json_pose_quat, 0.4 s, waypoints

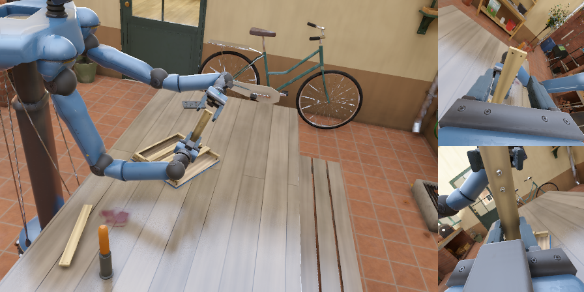R 590 -156 251, 35 93 11, 89 -30 -34, 34. L 636 -131 363, -40 -85 -34, -86 21 47, 68. Base. Camera 480 -1478 1065, 14 83 -54, 99 -9 12
{"right": {"position": [0.590, -0.156, 0.251], "rotation": [0.524, -0.605, -0.277, -0.531], "gripper": 0.034}, "left": {"position": [0.636, -0.131, 0.363], "rotation": [0.546, 0.604, -0.554, 0.174], "gripper": 0.068}, "base": [0.000, 0.000, 0.000]}

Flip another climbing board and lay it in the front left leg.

{"right": {"position": [0.579, -0.146, 0.259], "rotation": [0.598, -0.550, -0.184, -0.553], "gripper": 0.000}, "left": {"position": [0.634, -0.138, 0.360], "rotation": [0.546, 0.605, -0.553, 0.174]}, "base": [0.000, 0.000, -0.001]}
